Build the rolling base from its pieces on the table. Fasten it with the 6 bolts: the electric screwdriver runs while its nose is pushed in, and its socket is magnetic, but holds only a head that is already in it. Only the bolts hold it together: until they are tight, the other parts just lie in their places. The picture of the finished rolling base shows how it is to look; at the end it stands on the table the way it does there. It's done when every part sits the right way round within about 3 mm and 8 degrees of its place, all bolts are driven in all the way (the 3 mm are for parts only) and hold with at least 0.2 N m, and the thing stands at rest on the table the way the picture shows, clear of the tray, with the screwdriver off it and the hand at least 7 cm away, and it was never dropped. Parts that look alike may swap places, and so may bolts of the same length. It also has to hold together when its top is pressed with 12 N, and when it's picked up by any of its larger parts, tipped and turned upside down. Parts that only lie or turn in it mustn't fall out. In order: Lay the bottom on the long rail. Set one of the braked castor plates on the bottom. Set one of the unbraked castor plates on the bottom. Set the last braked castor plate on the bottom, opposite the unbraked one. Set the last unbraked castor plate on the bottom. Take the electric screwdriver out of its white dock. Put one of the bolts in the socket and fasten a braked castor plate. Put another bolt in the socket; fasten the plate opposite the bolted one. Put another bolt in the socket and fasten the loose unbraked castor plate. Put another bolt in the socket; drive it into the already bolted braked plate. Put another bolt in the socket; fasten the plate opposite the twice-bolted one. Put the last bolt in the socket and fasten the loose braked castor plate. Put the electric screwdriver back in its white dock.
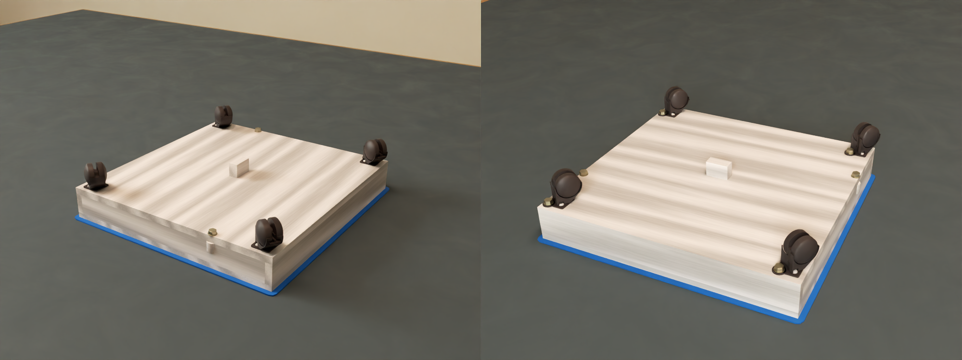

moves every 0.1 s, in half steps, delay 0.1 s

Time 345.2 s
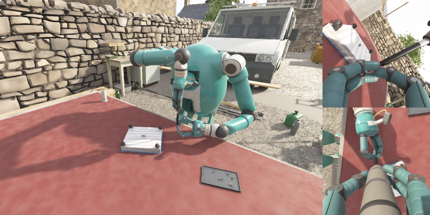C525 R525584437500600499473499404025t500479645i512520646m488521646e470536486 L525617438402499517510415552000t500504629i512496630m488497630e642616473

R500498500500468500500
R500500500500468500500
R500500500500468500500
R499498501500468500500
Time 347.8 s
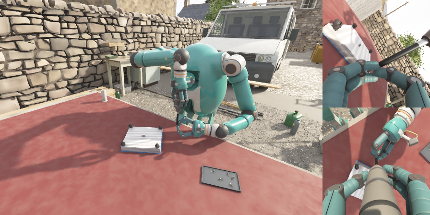C525 R525585436501600500547499412025t500479645i512520646m488521646e470538486 L525617438402499518510415552000t500504629i512496631m488496630e642616473

L500510500m500501500
L500514500t500499500
L500518500499500499500t500499500
L500518500
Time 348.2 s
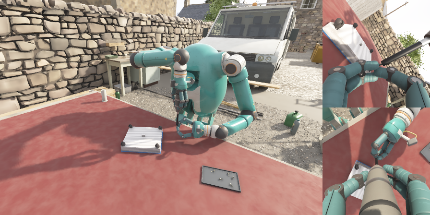C525 R525585436501600500547499412025t500479645i512520646m488521646e470538486 L525620438402500518510416553000t500504629i512496631m488496631e641616474

L500516500t500500499m500500499
L500510500t500501500i500500499
hold
Lt500499500m500501500
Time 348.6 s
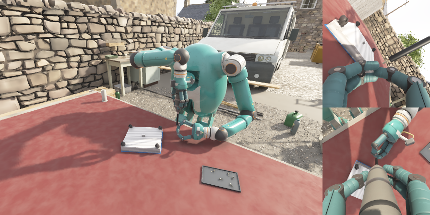C525 R525585436501600499547499412025t500479645i512520646m488521646e470538486 L525622438402500518509416553000t500505629i512497630m488496630e640617475

Lt500499500
hold
hold
hold
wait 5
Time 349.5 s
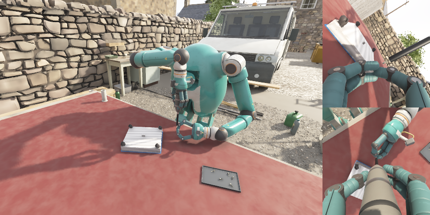C525 R525585436501600499547499412025t500479645i512520646m488521646e470538486 L525622438402500518509416553000t500505629i512497630m488496631e640617475

hold
hold
hold
hold
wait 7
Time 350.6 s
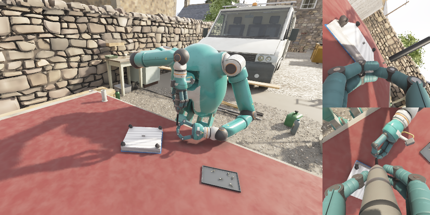C525 R525585436501600499547499412025t500479645i512520646m488521646e470538486 L525622438402500518509416553000t500505629i512497630m488496631e640617475

hold
hold
hold
hold
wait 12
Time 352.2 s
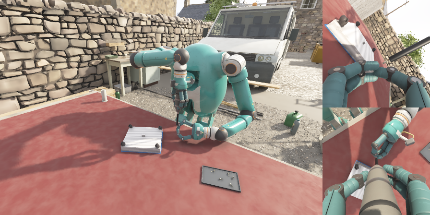C525 R525585436501600499547499412025t500479645i512520646m488521646e470538486 L525622438402500518509416553000t500505629i512497630m488496631e640617475

hold
hold
hold
hold
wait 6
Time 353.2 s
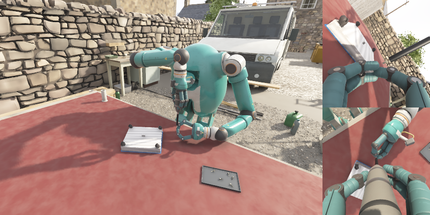C525 R525585436501600499547499412025t500479645i512520646m488521646e470538486 L525622438402500518509416553000t500505629i512497630m488496631e640617475

hold
hold
hold
hold
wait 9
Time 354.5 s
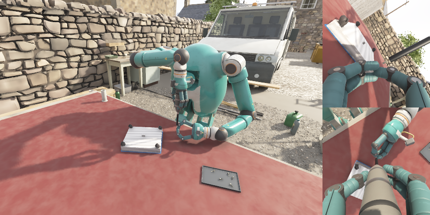C525 R525585436501600499547499412025t500479645i512520646m488521646e470538486 L525622438402500518509416553000t500505629i512497630m488496631e640617475

hold
hold
hold
hold
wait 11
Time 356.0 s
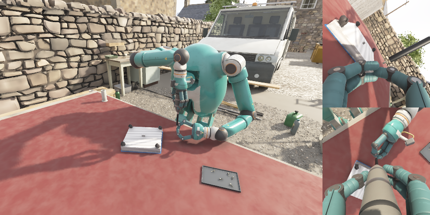C525 R525585436501600499547499412025t500479645i512520646m488521646e470538486 L525622438402500518509416553000t500505629i512497630m488496631e640617475

hold
hold
hold
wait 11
R500496500
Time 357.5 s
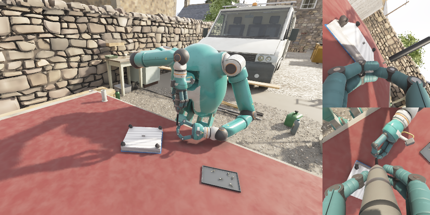C525 R525585436501600499547499412025t500479645i512520646m488521646e470538486 L525622438402500518509416553000t500505629i512497630m488496631e640617475

R499480501 L503498497506500497500
R489466500500506500500 L504496493511498492500
R458476494499528501500 L509492486521498485500
R425496486499550501500 L512490478532498478500
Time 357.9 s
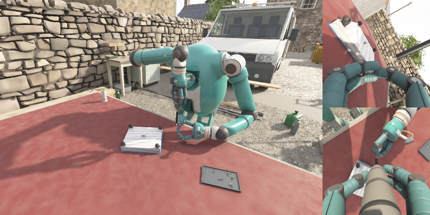C525 R521580436500600499539499408025t500479645i512520646m488521646e468536487 L526621436402504517504411545000t500505629i512497630m488496631e643615471

R406508483500562500500 L516486471542496471500
R400510483500566500500 L519484465550492466500
R400512483500566500500 L520484464553488463500t500501500i500498501m500499500
R400510483499566501500 L520484464554486461500t500503500i500496501m500497500
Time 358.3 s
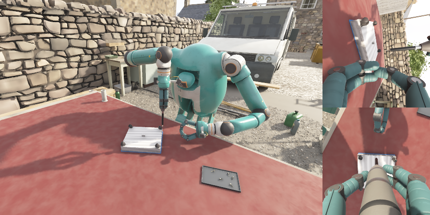C525 R500583432500600499492499400025t500479645i512520646m488521646e459538494 L530619429404523516479403512000t500505629i512496630m488496631e652603455

R397512483499566501500 L520486464554482464500t500506500i500494501m500495500
R397512483500566500500e476498524 L522488462553480463500t500504500i500496500m500496500
R400512483500566500500 L522490462553476463500t500504500i500496500m500496500
R401512481499566501500 L522490462550474463500m500497500
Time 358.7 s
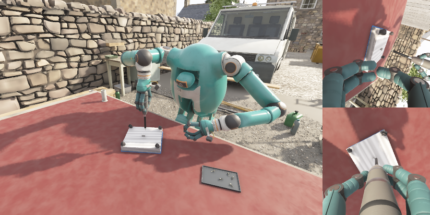C525 R478586428500600499445499416025t500479645i512520646m488521646e453538498 L534616421411543515455416470001t500510630i512491631m488491631e656587440

R400516483500566503500 L522494462547470463500t500502500e499442453
R404514484499562501500 L520496461546468464500i500498500
R430520487499546501500 L520500461546466464500t500501500m500499500
R456526492499528501500 L520502461543462464500t500501500m500499500
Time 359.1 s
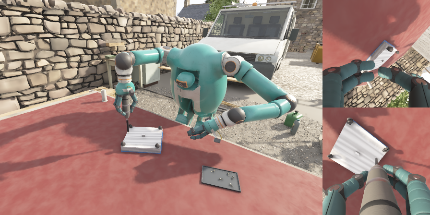C525 R457591425499600500413499450025t500479645i512520646m488521646e452540499 L540616411423563513448451430005t500512629i512489631m488489631e655576430

R483526497499512501500 L522502462540460464500
R494520500i500481493 L522502462539458465500t500501500m500499500
R501510499 L520502464536456465500
L520504464533454465500t500501500i500499500
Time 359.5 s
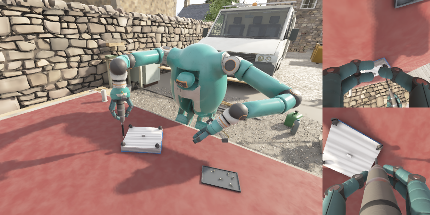C525 R456595424498600499412498453025t500479645i512520646m488521646e453542499 L545617403438578511466486407007t500512629i512489631m488488631e652568424

L519506462532450467500
L518508464529448467500
L518510464526448467500
L519512462523446466500
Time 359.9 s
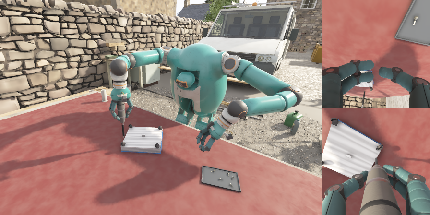C525 R456595424498600499412498453025t500479645i512520646m488521646e453542499 L549619396453588508498508400008t500513629i512488631m488488631e646564419

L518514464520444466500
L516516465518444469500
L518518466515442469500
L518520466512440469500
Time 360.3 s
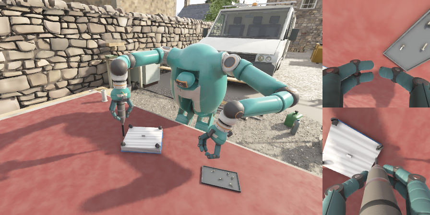C525 R456595424498600499412498453025t500479645i512520646m488521646e453542499 L553623388473596505543517411008t500513629i512488631m488488631e638564414

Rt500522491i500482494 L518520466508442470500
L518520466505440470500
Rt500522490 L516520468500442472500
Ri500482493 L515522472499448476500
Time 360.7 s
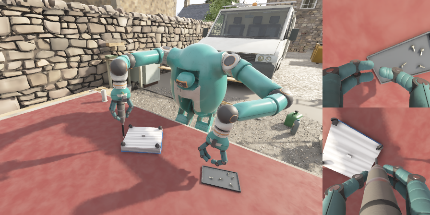C525 R456595424498600499412498453025t500479645i512520647m488521646e453542499 L557627381493600501579507439008t500513629i512488631m488488631e629566411

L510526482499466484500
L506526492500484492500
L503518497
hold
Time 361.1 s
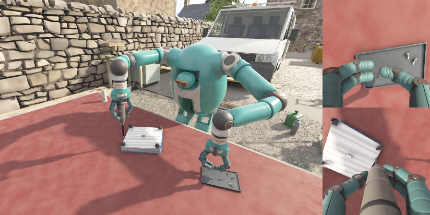C525 R456595424498600499412498453025t500479645i512520647m488521646e453542499 L559632378500600501588500453008t500513629i512488631m488488631e625568411

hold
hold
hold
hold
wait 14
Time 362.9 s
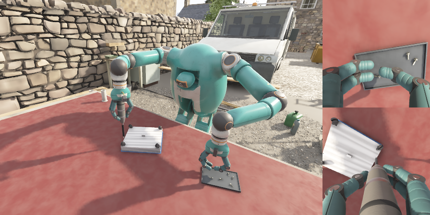C525 R456595424498600499412498453025t500479645i512520647m488521646e453542499 L559632378500600501588500453008t500513629i512488631m488488631e626568411

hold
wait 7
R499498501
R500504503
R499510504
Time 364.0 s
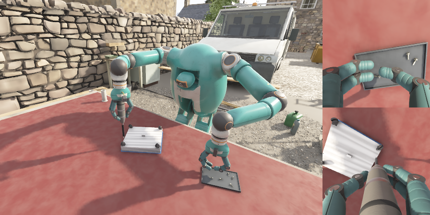C525 R456595425498600499412498453025t500479645i512520647m488521646e452543500 L559632378500600501588500453008t500513629i512488631m488488631e626568411

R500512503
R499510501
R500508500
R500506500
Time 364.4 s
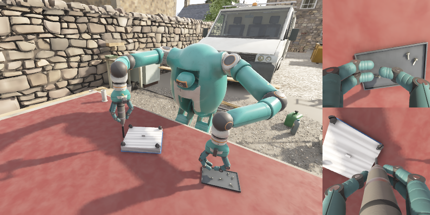C525 R455598425498600499412498453025t500479645i512520647m488521646e452544500 L559632378500600501588500453008t500513629i512488631m488488631e626568411

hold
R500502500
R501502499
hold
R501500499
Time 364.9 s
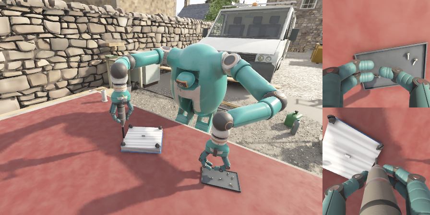C525 R456598425498600499412498453025t500479645i512520647m488521646e452544500 L559632378500600501588500453008t500513629i512488631m488488631e626568411

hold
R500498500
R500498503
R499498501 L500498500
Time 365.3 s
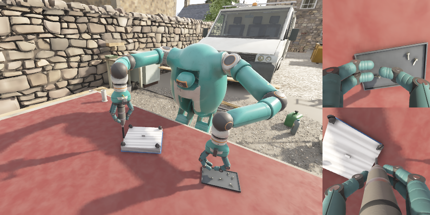C525 R456598425498600499412498453025t500479645i512520647m488521646e452544500 L559633378500600501588500453008t500513629i512488631m488488631e626568411

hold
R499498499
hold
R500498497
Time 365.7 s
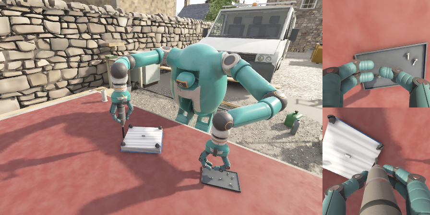C525 R455598425498600499412498453025t500479645i512520647m488521646e452544500 L559632378500600501588500453008t500513629i512488631m488488631e626568411

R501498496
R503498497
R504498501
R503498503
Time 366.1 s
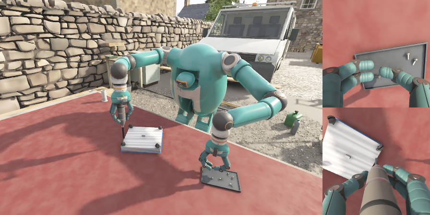C525 R456598425498600499412498453025t500479645i512520647m488521646e452544500 L559632378500600501588500453008t500513629i512488631m488488631e626568411

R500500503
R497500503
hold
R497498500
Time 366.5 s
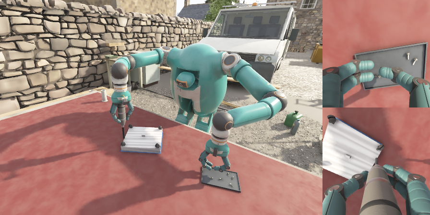C525 R456599425498600499412498453025t500479645i512520647m488521646e452545500 L559632378500600501588500453008t500513629i512488631m488488631e626568411

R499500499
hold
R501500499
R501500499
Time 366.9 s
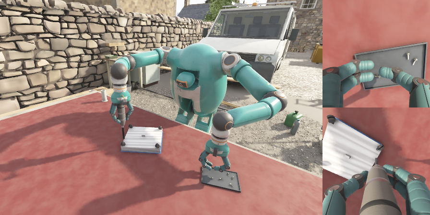C525 R455599425499600499412498453025t500479645i512520647m488521646e452545500 L559632378500600501588500453008t500513629i512488631m488488631e626568411

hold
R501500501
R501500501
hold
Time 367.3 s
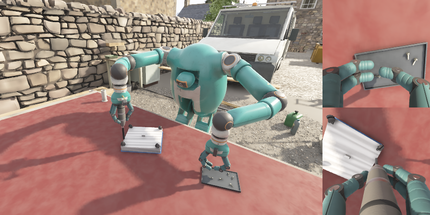C525 R456600425498600499412498453025t500479645i512520647m488521646e452545500 L559632378500600501588500453008t500513629i512488631m488488631e626568411

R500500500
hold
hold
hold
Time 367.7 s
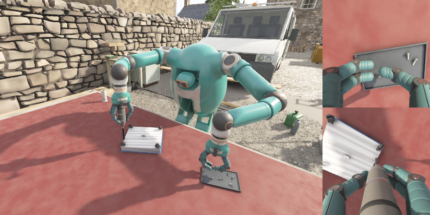C525 R456600425498600499412498453025t500479645i512520647m488521646e452545500 L559632378500600501588500453008t500513629i512488631m488488631e626568411

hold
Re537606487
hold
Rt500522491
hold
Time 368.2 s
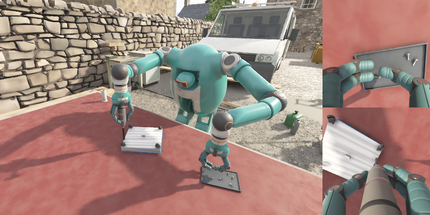C525 R456600425498600499412498453025t500479645i512520647m488521646e457559498 L559632378500600501588500453008t500513629i512488631m488488631e626568411

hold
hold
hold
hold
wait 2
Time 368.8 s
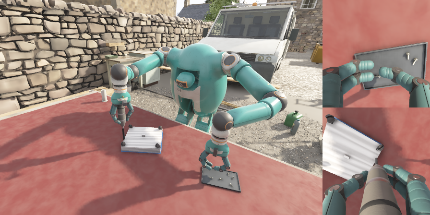C525 R456600425498600499412498453025t500479645i512520647m488521646e457559498 L559632378500600501588500453008t500513629i512488631m488488631e626568411

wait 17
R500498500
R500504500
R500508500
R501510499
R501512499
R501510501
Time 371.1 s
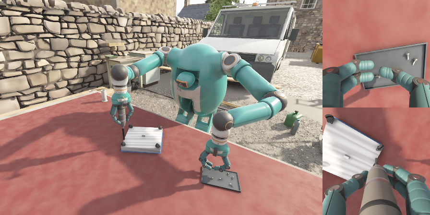C525 R456601425498600499412498453024t500479645i512520647m488521646e457559498 L559632378500600501588500453008t500513629i512488631m488488631e626568411

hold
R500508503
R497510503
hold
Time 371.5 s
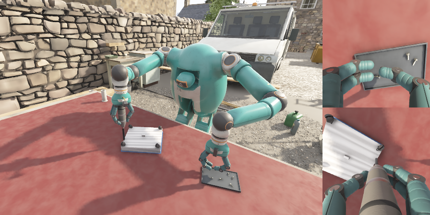C525 R456601425498600498412497453024t500479645i512520647m488521646e457560498 L559632378500600501588500453008t500513629i512488631m488488631e626568411

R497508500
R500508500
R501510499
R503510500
